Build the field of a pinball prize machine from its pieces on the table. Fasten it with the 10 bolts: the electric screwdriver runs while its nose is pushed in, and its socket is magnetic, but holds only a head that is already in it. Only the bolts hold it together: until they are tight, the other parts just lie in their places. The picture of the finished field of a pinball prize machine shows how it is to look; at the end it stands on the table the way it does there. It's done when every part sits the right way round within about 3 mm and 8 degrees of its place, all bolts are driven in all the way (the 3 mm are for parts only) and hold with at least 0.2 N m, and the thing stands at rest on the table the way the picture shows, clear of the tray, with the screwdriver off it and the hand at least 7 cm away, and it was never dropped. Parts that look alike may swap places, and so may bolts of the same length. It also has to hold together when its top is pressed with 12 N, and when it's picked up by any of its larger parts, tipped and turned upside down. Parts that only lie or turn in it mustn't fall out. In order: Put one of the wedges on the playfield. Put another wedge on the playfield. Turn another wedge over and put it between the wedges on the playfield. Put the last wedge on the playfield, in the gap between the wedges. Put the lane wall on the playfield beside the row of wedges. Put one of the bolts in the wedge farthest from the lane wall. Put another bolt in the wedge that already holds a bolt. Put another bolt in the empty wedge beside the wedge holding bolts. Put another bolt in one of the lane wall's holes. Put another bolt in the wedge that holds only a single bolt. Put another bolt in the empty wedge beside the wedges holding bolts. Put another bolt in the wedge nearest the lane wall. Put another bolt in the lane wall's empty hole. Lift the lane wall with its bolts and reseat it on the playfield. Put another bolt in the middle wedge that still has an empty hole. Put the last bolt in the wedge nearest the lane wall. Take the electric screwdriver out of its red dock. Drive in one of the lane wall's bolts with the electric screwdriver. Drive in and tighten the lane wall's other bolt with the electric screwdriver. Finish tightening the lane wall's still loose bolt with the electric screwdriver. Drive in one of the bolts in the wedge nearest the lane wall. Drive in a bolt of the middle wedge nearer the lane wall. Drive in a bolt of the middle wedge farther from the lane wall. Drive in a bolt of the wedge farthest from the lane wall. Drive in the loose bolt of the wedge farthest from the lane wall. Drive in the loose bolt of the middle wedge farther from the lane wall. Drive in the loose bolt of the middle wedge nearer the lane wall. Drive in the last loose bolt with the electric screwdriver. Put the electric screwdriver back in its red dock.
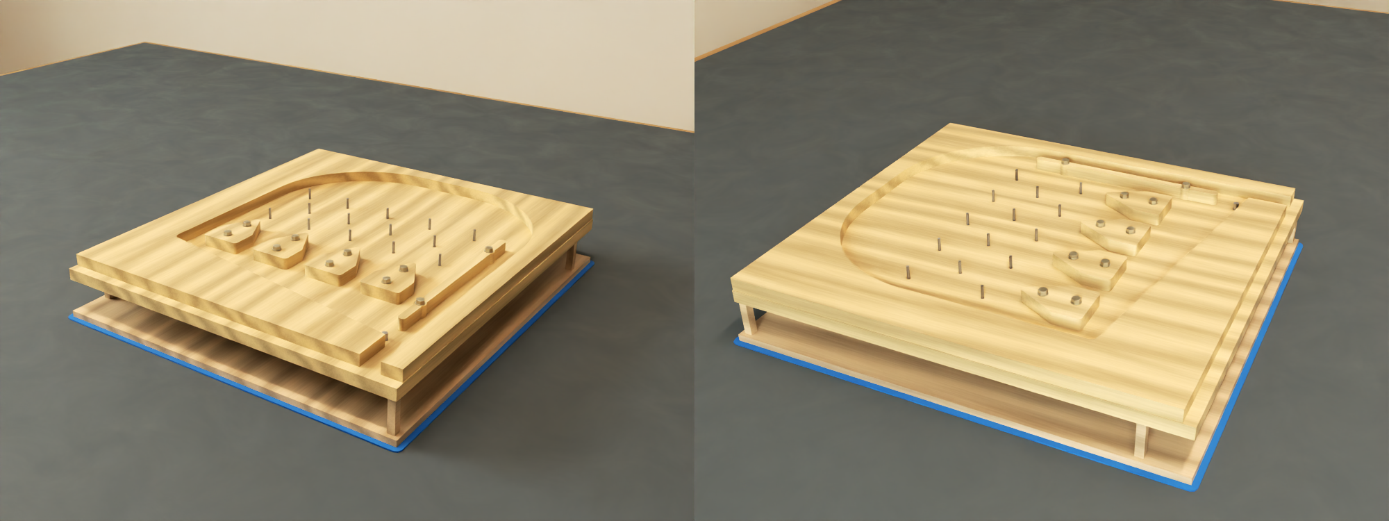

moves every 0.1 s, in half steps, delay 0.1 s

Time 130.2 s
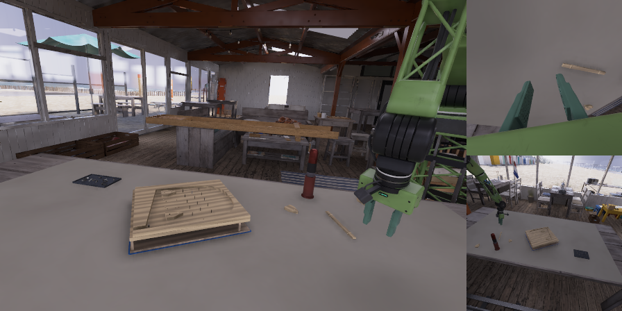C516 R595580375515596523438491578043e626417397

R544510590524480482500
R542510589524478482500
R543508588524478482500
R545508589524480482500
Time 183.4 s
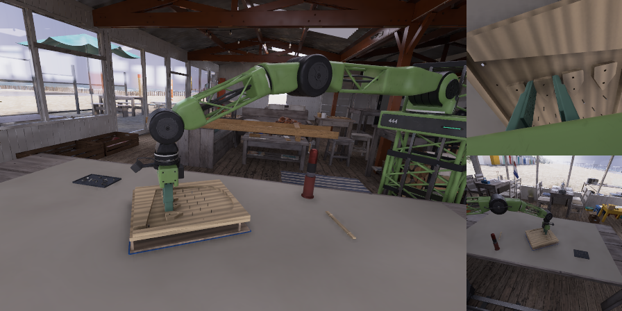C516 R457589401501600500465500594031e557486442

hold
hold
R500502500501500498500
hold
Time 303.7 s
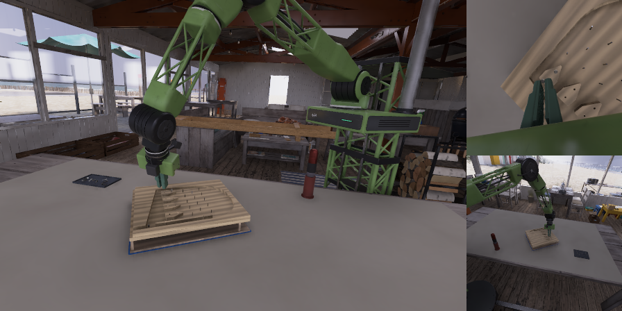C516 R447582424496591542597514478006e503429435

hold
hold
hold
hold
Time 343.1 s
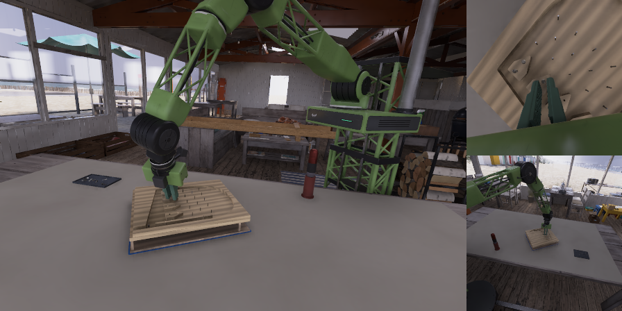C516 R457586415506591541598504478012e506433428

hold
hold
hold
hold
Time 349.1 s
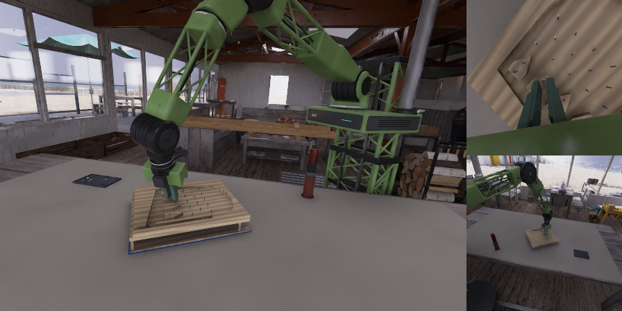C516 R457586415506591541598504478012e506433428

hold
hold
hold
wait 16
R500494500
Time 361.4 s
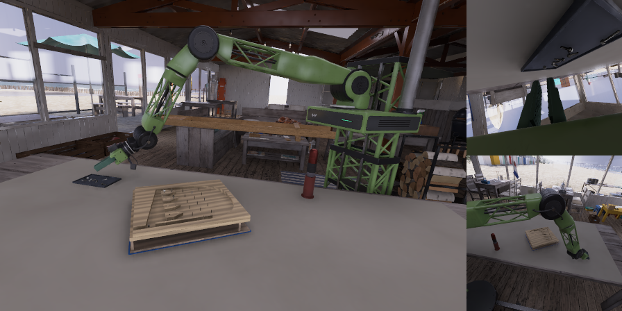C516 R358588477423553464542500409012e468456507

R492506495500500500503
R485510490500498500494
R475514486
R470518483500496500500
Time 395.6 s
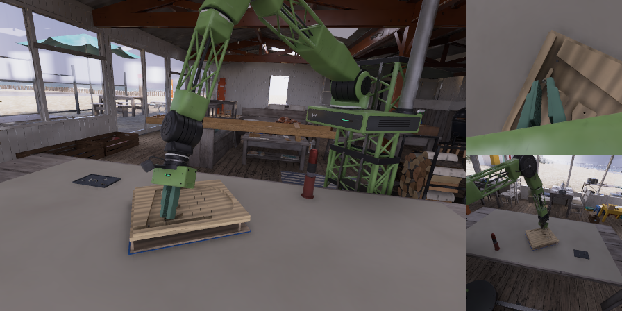C516 R461585379492591458412513546012e506423435

R500464500
R500458500
R500458500
R502468501
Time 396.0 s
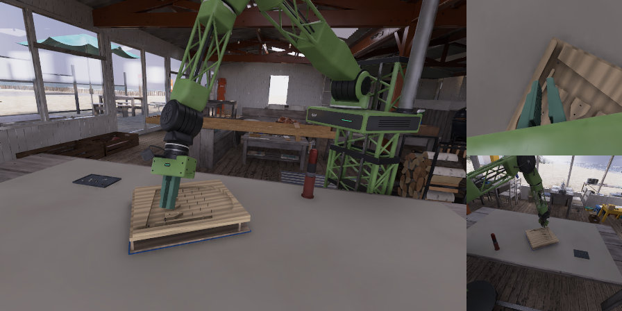C516 R461577379491590458412513546012e508417436

hold
R500498500
hold
hold
hold
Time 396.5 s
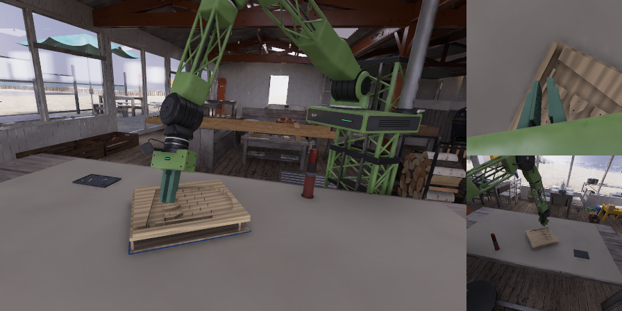C516 R462574379492590458412513546012e509414437

B503498500
B512493502
B525485503
B536477504
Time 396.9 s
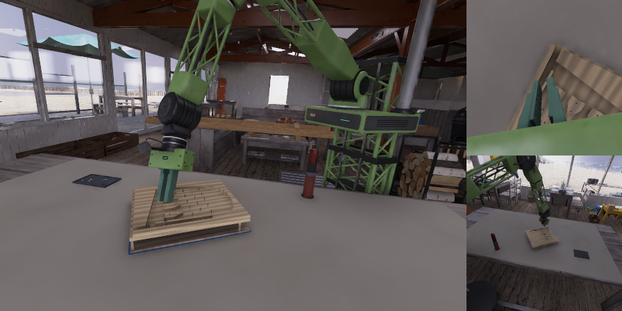C516 R459574379492590458412513546012e507414437

B545472505
B550469506
B553467507
B552467507
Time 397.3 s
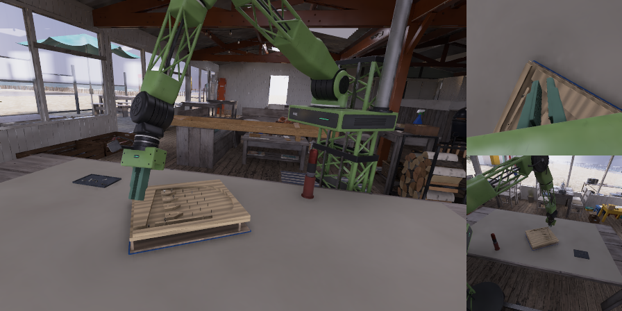C516 R439575381492591458411513544012e488414440

B548469506
B541473505
B532479504
B521486503
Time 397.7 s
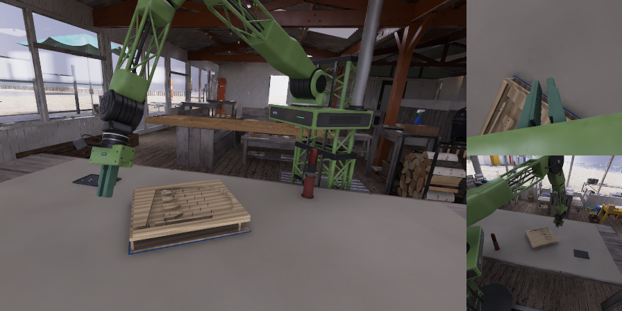C516 R418575383493590458411513543012e466414443

B509494502
hold
hold
hold
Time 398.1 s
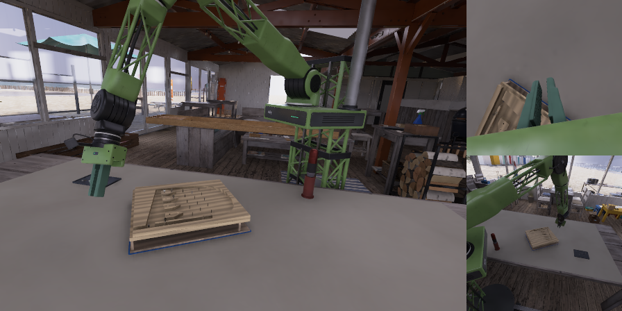C516 R415575383493590458410513542012e460414443

hold
hold
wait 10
R499500502
R496502509504500498500
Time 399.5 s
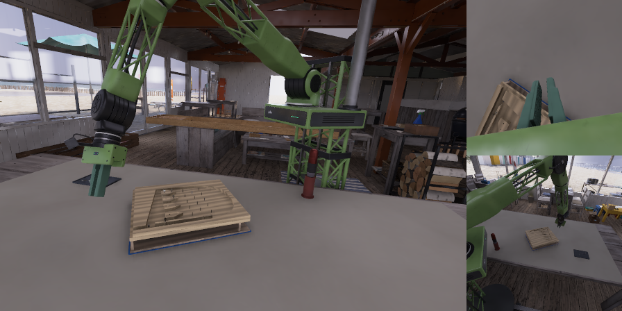C516 R415575383493590458410513542012e461414443

R490504520509500497500
R482506531514502493500
R475506539518508488500
R470508543520512484500
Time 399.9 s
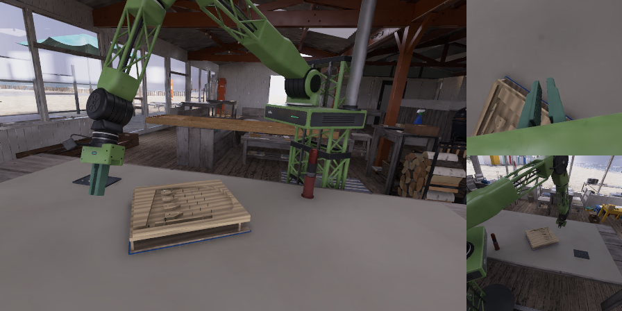C516 R413575387496593463411513544012e459414444

R469512551526512481500
R470516569533500483500
R463520590543484489500
R454518601546476492500
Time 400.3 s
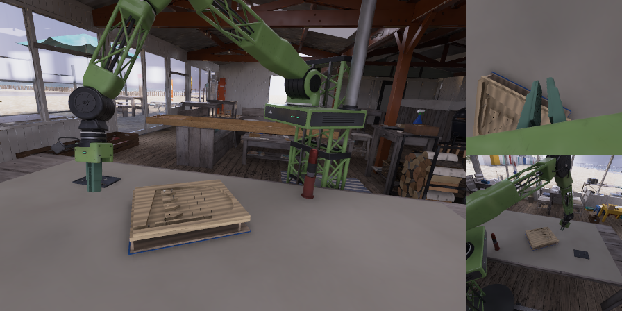C516 R407577398506598480415515551012e455418448

R452516595544482491500
R457516584541492488500
R463514576539496487500
R463512576538496486500
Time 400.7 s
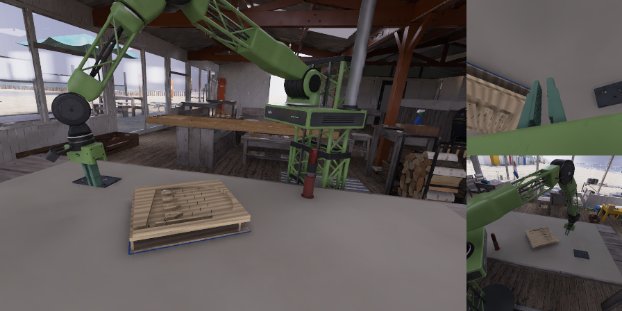C516 R398581418514598511410508544012e448428450

R462512578536496488500
R463514576536496488500
R462514573538496486500
R462512573538496486500
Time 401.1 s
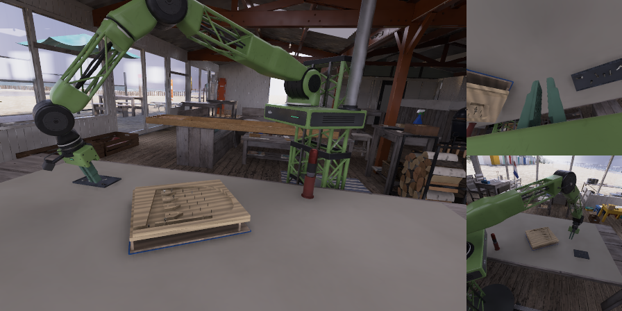C516 R389583434522590537410504543012e442441452

R463512576538496486500
R463512576538496486500
R464514574536496485500
R466512566534496488500
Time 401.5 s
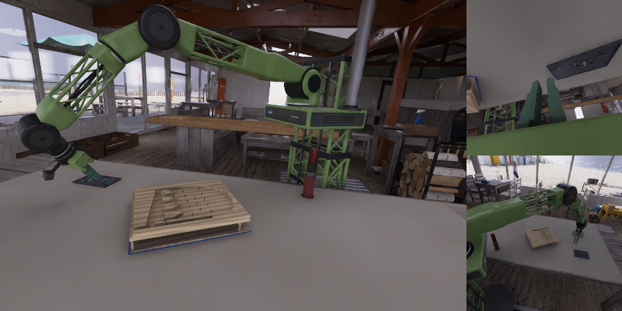C516 R381585450529575560409502542012e436460455

R470510561531498489500
R476508549525498490500
R482508539520498491500
R490502522
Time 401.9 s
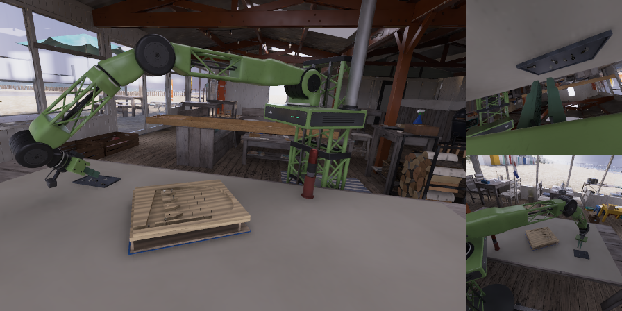C516 R374587463533558574409500541012e432478458

R497502508504498498500
hold
R501502498
hold
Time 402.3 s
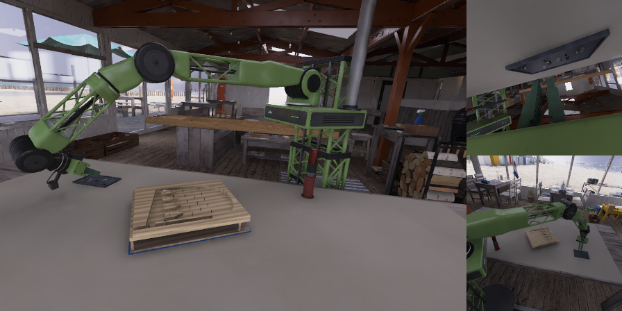C516 R373588466533554578408499540012e431482459

hold
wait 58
R502504508
R504508517
R507512526
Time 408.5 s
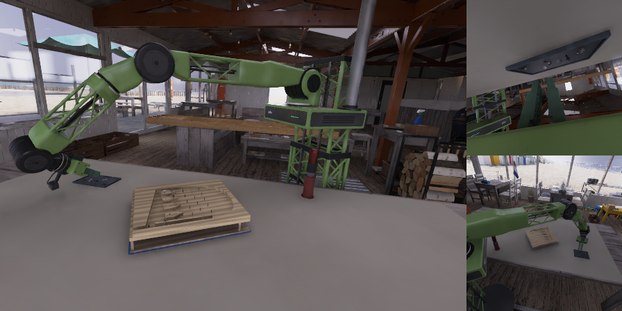C516 R373588467533554578408500540012e431482459

R510516533
R510520533
R510520525
R505518515
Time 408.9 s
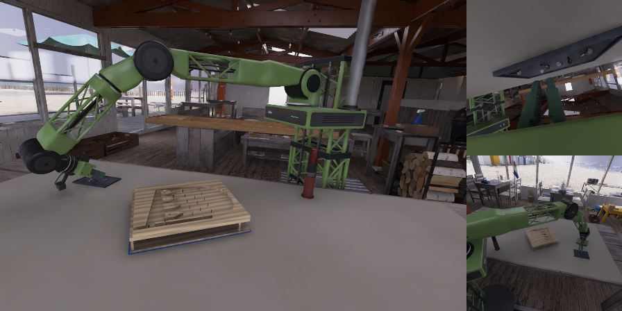C516 R375591473533553578408500540012e430480462

R503516507
R499514502
R500510500501500498488
R500506500
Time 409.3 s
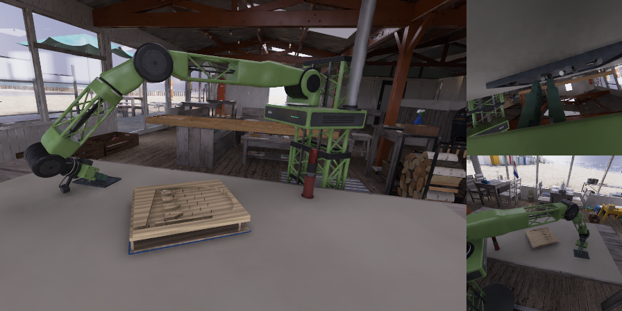C516 R375595475533553578408500540012e429482463

hold
hold
hold
hold
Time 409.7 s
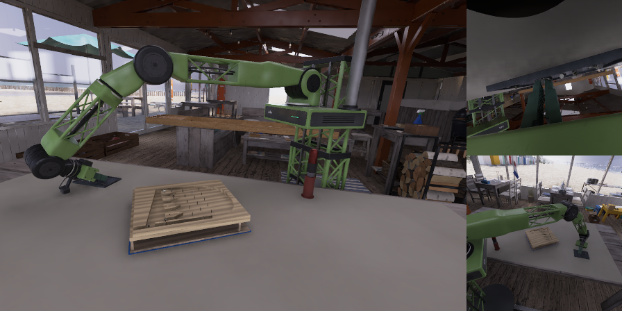C516 R376596475534553578408500540006e429483463

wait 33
R500496500
R500488500
R504476498497498501500
R510466492496498500500
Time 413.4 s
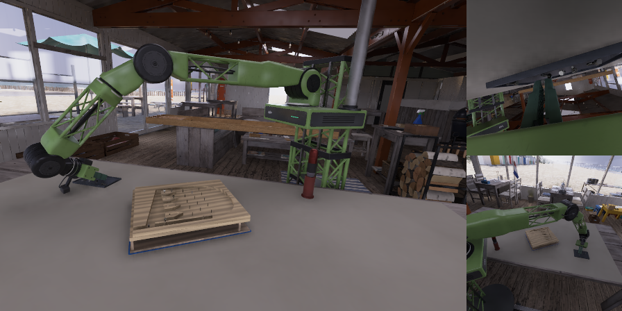C516 R376594475534553578408500540006e429482463

R517460485491494499500
R527462477486490496500
R540464468478488493500
R547470461474484493500
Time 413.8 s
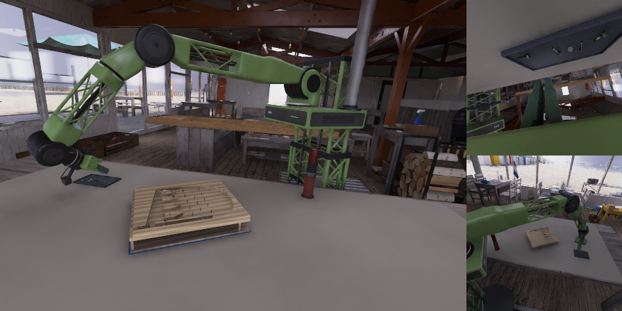C516 R380586471530558575406505534006e431468461

R551476459471482493500
R553484455469482492500
R554488454468482491500
R555488455468482491500
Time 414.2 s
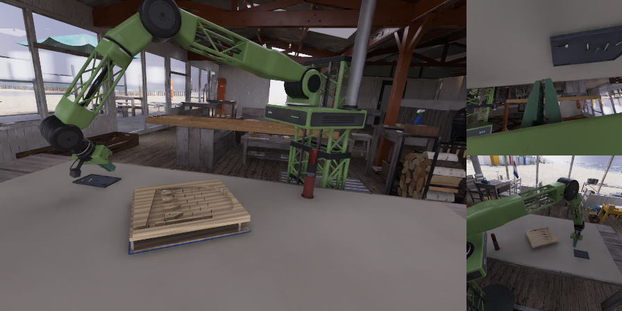C516 R391582462524572565403516519006e437448457

R555490455469482492500
R555492455469482492500
R557494453469482492500
R555492455468482491500
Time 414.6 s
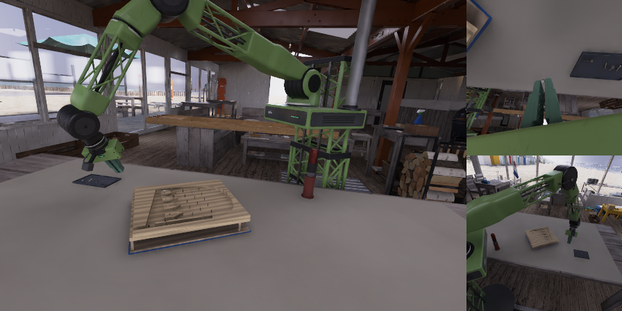C516 R403580453520583551403524500006e444433454

R555494455469480489500
R555494455470480490500
R557496453469482492500
R557496453468482491500
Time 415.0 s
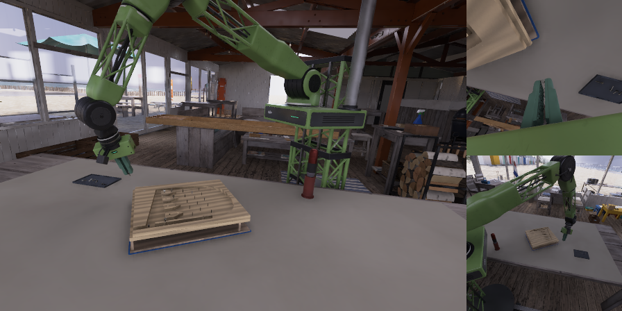C516 R415579443520592535406528480006e450421453

R555498455468482491500
R555498455469482492500
R555498455470480490500
R557498453469480489500
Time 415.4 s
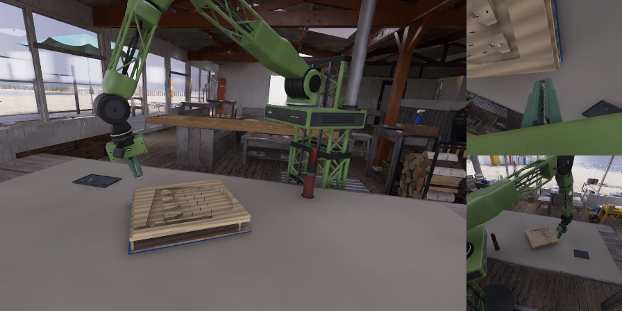C516 R427578433521596517412526461006e454414451

R558502454468480491500
R557504456468482491500
R557504456470482490500
R557506453470480490500
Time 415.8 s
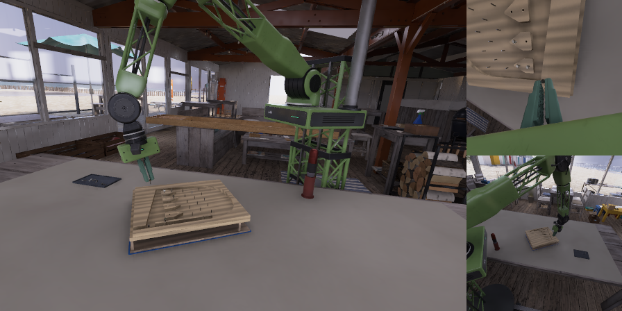C516 R439578424526596499420521444006e458410450

R554510454470482490500
R549514461472484491500
R540516468476486494500
R531516475482490495500
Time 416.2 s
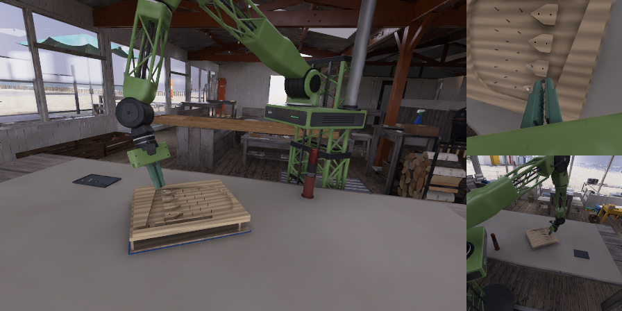C516 R450581415533593484429513430006e459411447

R520512484489494495500
R510504492
R501500498
hold
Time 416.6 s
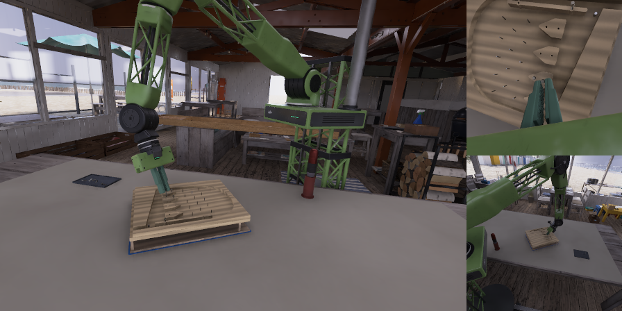C516 R454583412536591479433510427006e458414446

hold
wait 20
R500502500
R499504502
R499506502498500499500
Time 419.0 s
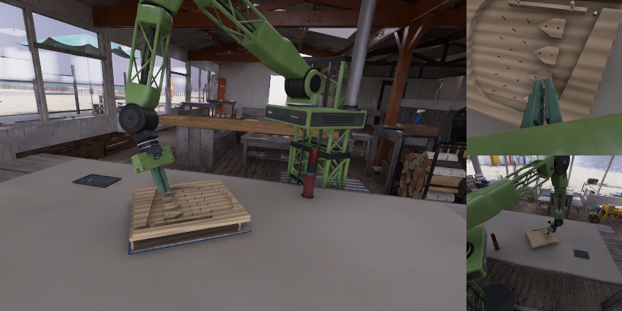C516 R454583412536591479433510427006e458414446

R499506502
R499506502
R500506500
R500506500
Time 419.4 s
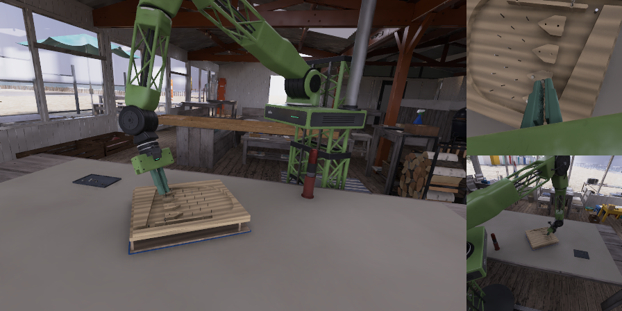C516 R453584413536591479433510427006e457415446

R500506500
R500506500
hold
hold
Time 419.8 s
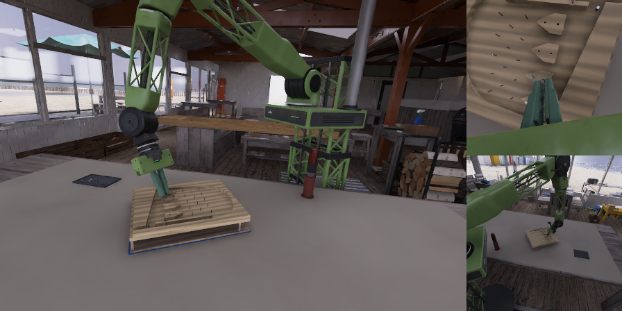C516 R453585413536591479433510427006e457417446

hold
hold
hold
hold
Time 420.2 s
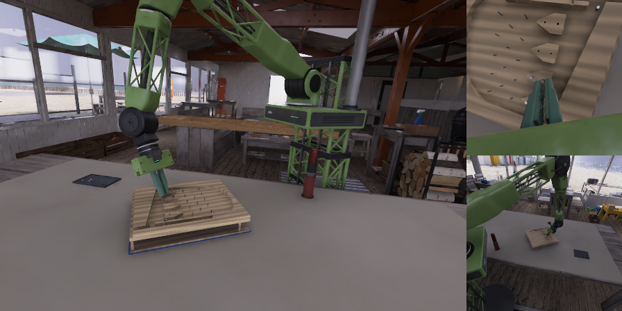C516 R453585413536591479433510427006e457417446

hold
hold
hold
hold
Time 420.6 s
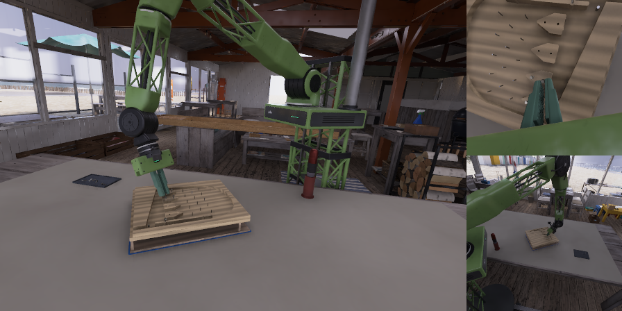C516 R453585413536591479433510427006e457417446

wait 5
R500502500
hold
R500504500
R500504500500500500514
R500502500500500500506
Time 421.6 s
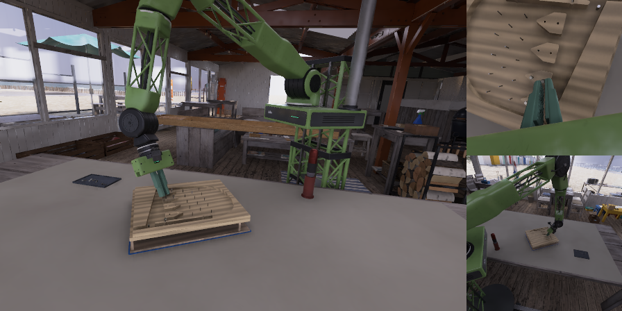C516 R453586413536591479433510427006e457417446

hold
hold
hold
hold
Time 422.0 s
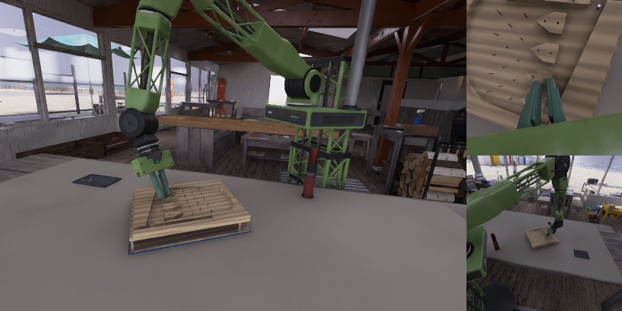C516 R453586413536591479433510427012e457417446

hold
hold
hold
hold
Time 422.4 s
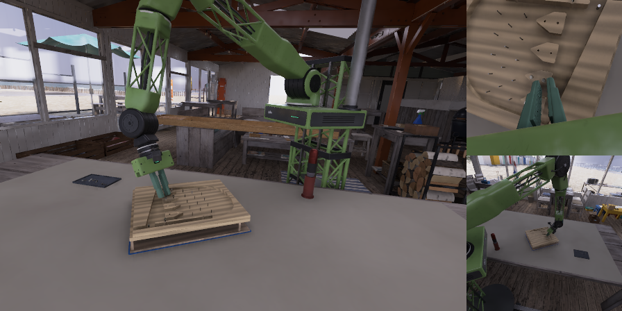C516 R453586413536591479433510427012e457417446

hold
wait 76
R500494500
R500486500
R500472500
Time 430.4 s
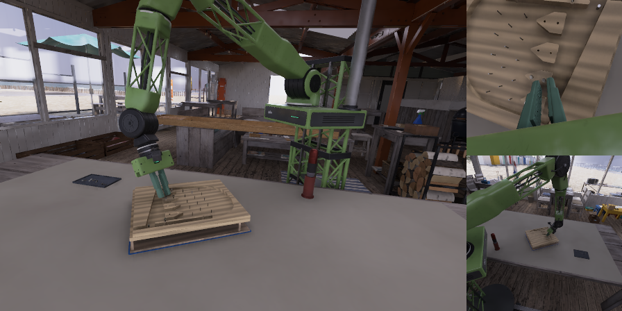C516 R453586413536591479433510427012e457417446

R500462500
R500458500
R500460500
R500472500
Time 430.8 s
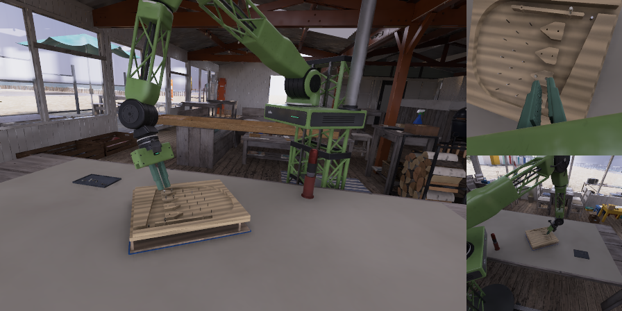C516 R453578413536591479433509427012e459411448

hold
hold
hold
hold
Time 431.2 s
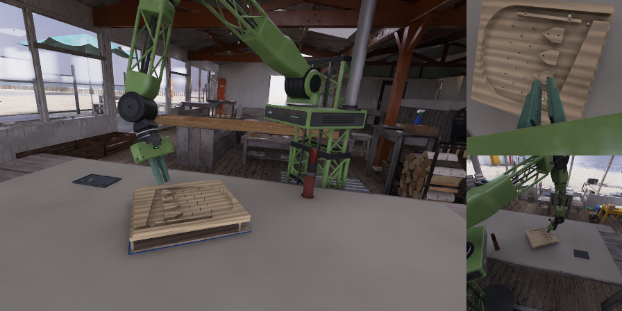C516 R453575413536591479432510427012e460408448

hold
B506496508
B518488523
B531479538
B538473547
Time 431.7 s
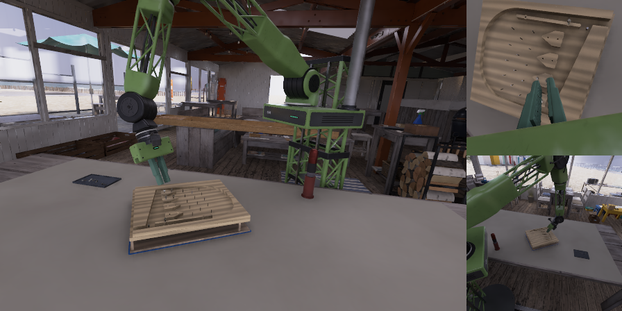C516 R454575409536591480435509425012e460408445

B536473547
B527478537
B514488520
hold
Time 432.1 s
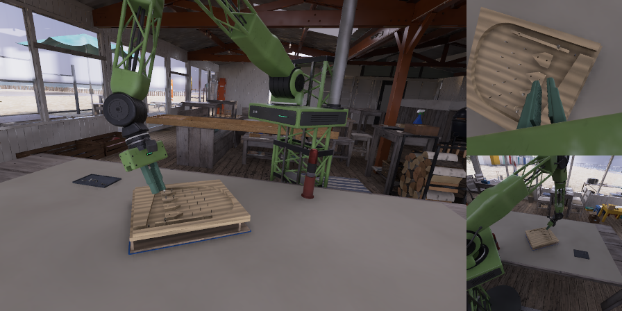C516 R454575396539591485445510417012e456408433

hold
hold
hold
hold
